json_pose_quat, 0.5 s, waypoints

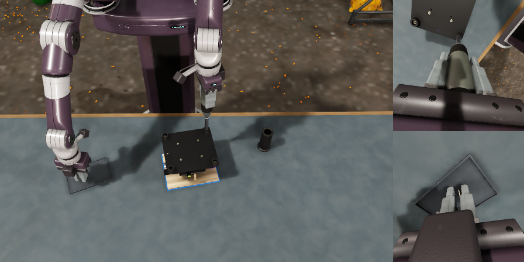R 535 -261 32, 0 0 -100, -16 -99 0, 12. L 415 158 273, 0 1 -100, -95 -30 0, 35. Base. Camera 1145 117 1101, -59 1 -81, 2 100 -1
{"right": {"position": [0.535, -0.261, 0.032], "rotation": [0.001, -0.997, 0.083, 0.002], "gripper": 0.012}, "left": {"position": [0.415, 0.158, 0.273], "rotation": [0.003, -0.807, 0.591, 0.002], "gripper": 0.035}, "base": [0.000, 0.000, 0.000]}

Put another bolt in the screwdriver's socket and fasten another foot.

{"left": {"position": [0.413, 0.158, 0.269], "rotation": [-0.002, -0.806, 0.591, 0.005], "gripper": 0.026}}
